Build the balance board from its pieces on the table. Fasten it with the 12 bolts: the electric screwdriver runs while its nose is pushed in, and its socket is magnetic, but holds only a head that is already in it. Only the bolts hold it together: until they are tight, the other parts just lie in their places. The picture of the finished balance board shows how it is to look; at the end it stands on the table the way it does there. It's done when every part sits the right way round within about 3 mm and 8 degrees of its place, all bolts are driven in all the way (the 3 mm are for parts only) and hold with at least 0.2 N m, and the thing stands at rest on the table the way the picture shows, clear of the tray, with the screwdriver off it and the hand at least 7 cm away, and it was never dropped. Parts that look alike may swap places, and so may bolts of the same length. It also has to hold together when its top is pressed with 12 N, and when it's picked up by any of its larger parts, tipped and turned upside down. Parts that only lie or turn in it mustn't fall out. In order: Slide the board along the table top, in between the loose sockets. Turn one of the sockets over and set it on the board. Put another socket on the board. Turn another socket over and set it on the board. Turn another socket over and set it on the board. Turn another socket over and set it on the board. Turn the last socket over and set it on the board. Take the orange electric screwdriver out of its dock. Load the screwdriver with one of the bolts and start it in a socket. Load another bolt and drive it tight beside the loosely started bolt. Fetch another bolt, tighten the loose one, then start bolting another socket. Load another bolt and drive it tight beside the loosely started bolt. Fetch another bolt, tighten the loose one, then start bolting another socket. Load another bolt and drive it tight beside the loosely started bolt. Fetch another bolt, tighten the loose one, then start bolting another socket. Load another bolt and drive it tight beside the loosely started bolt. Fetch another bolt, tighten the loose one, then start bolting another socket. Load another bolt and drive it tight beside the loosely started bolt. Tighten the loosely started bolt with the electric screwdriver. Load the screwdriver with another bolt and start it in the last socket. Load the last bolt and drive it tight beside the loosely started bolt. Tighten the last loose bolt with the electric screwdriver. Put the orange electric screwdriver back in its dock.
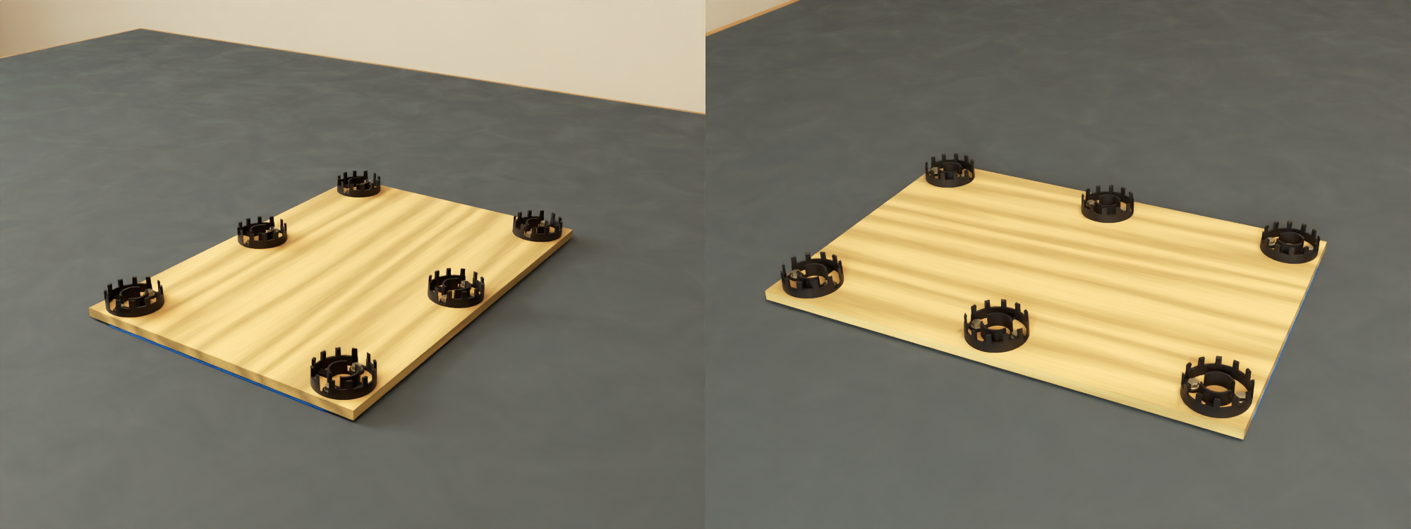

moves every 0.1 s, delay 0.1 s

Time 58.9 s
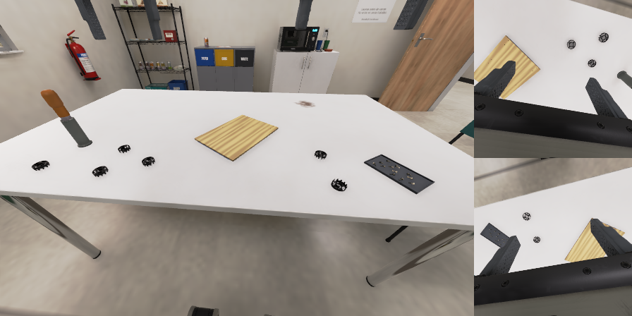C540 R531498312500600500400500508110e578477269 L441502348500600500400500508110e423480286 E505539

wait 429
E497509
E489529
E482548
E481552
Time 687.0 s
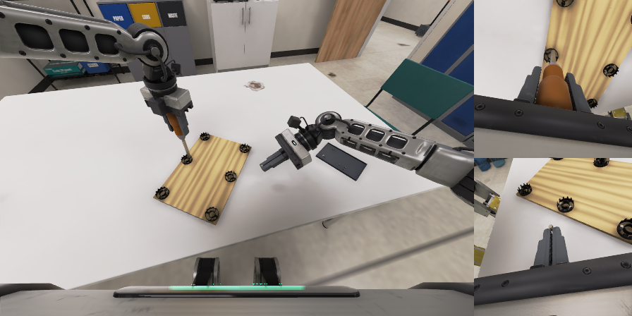C552 R520601318420552470464500593002e608557280 L458582337500600499593499462037e406508291 E500552

L500500500
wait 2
L500500500
L500500499
hold
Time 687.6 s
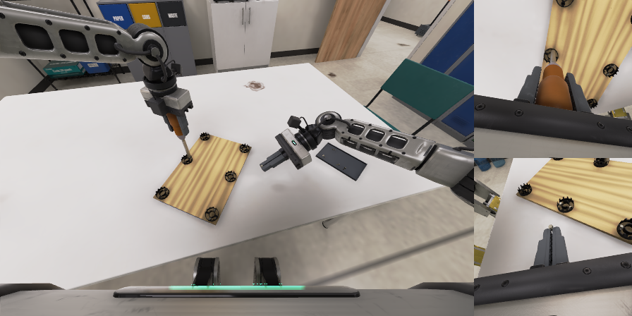C552 R520601318420552470464500593002e608557280 L458582337500600499593499462037e406508291 E500552

L501500500
hold
L501501501
hold
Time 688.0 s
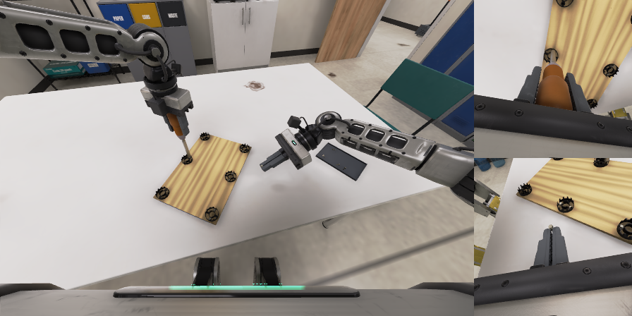C552 R520601318420552470464500593002e608557280 L458582337500600499593500462037e406508291 E500552

L500501501
L499501501
L498501500
L499501499
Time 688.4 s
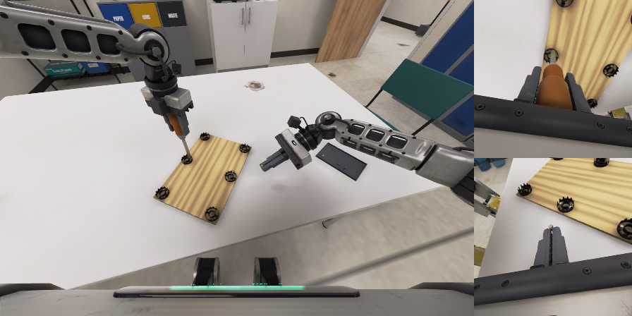C552 R520601318420552470464500593002e608557280 L458582337500600498593499462037e406508291 E500552

L500502499
L501502500
hold
hold
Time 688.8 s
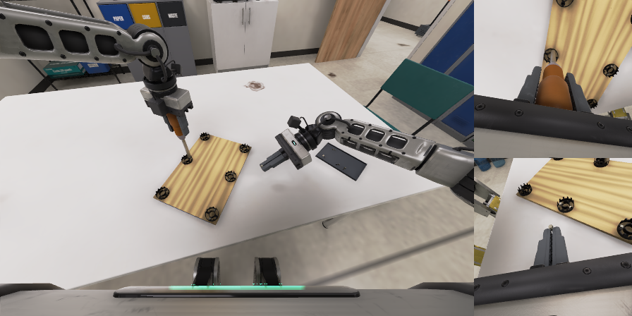C552 R520601318420552470464500593002e608557280 L458582337500600499593500462037e406508291 E500552

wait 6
L500501500
L500499500
hold
L500499500
hold
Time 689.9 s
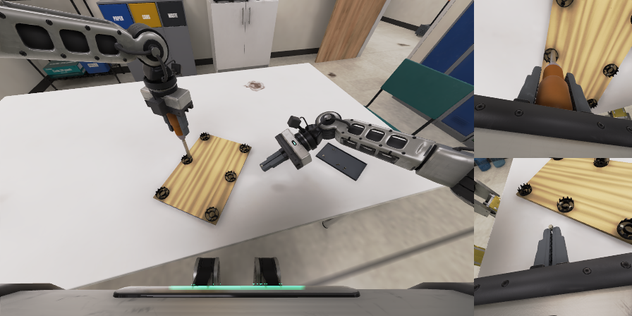C552 R520601318420552470464500593002e608557280 L458582337500600499593500462037e406508291 E500552

L499500500
hold
L500500499
hold
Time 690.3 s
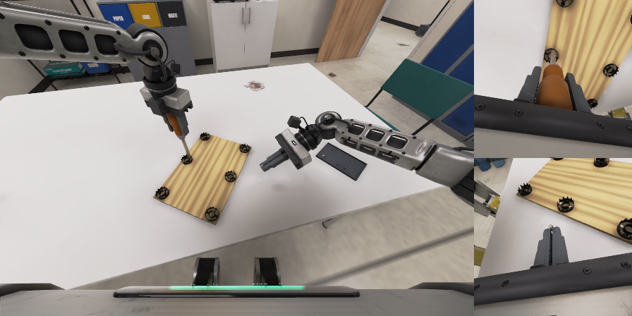C552 R520601318420552470464500593002e608557280 L457582337500600499593499462037e406508291 E500552

L501500500
hold
L500501501
hold
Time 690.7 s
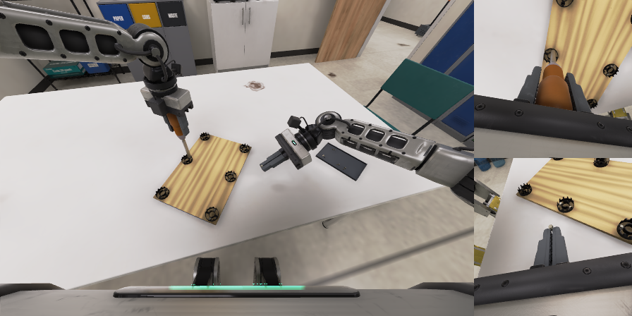C552 R520601318420552470464500593002e608557280 L458582337500600499593500462037e406508291 E500552

L499501501
L499501500
L499501499
hold
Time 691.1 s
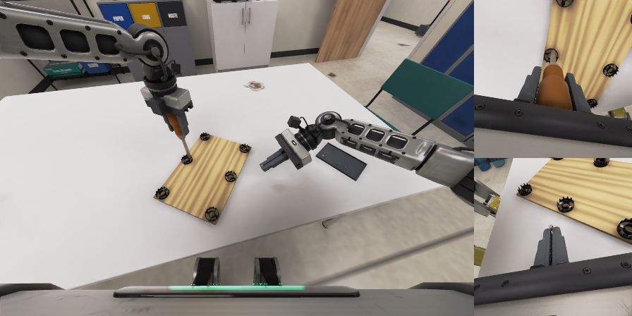C552 R520601318420552470464500593002e608557280 L457582337500600499593499462037e406508291 E500552

L500501499
L501501499
L500501500
L500501501
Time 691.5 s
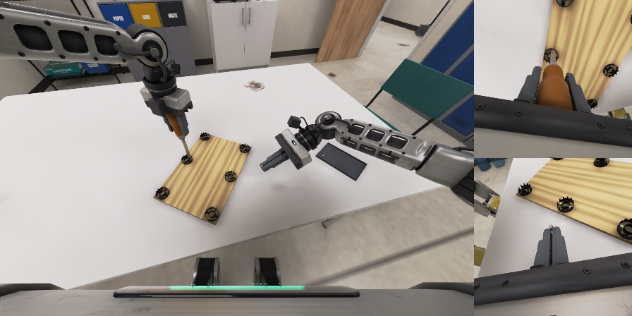C552 R520601318420552470464500593002e608557280 L458582337500600499593500462037e406508291 E500552

hold
hold
hold
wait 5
L500500500
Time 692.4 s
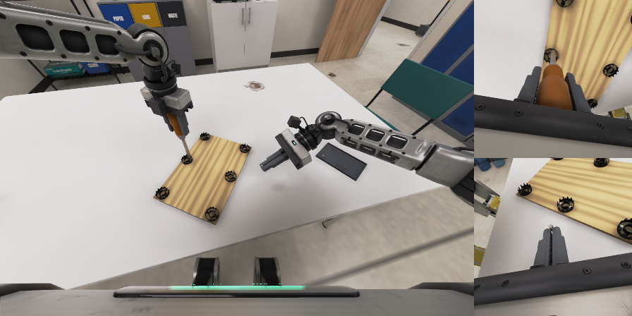C552 R520601318420552470464500593002e608557280 L458582337500600499593499462037e406508291 E500552

L500498500
L500495500
L500492500
L500492501
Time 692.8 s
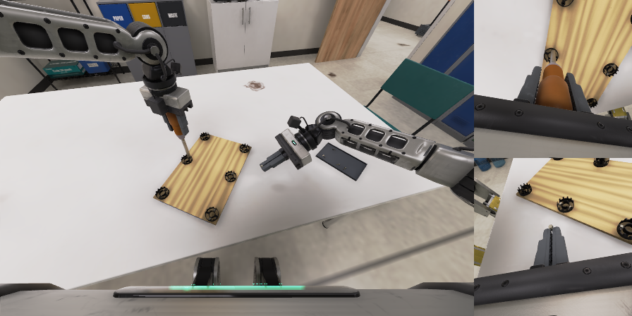C552 R520601318420552470464500593002e608557280 L457580337500600499593499462037e406507290 E500552

L500493501
L500495500
L500496500
hold
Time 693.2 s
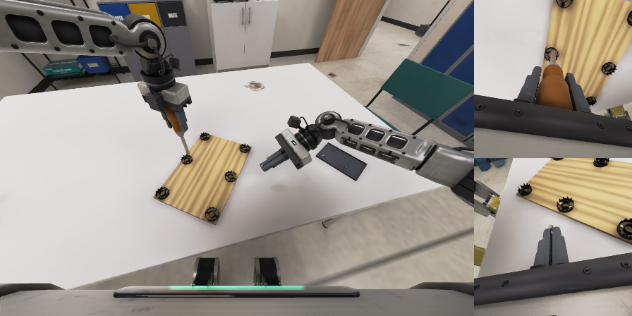C552 R520601318420552470464500593002e608557280 L457578337500600499593499462037e406507290 E500552

L500498500
hold
hold
hold
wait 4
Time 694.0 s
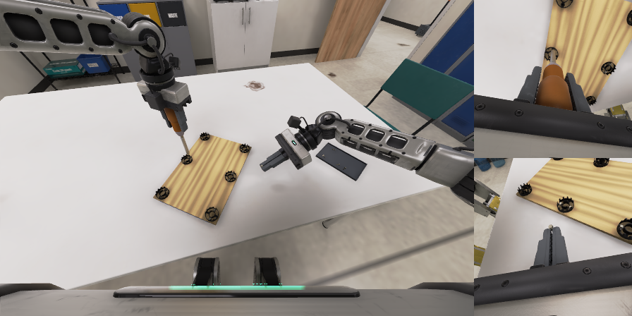C552 R520601318420552470464500593002e608557280 L457578337500600499593499462037e406506290 E500552

hold
hold
hold
hold
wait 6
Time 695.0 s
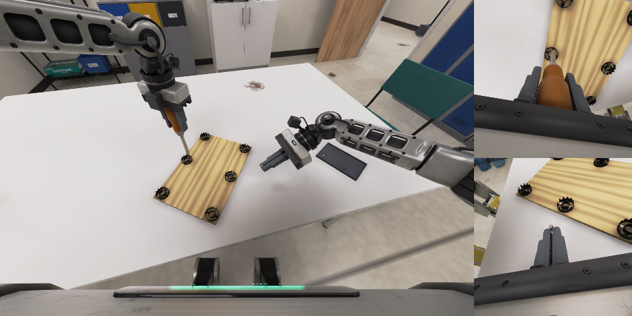C552 R520601318420552470464500593002e608557280 L457578337500600499593499462037e406506290 E500552

hold
hold
hold
hold
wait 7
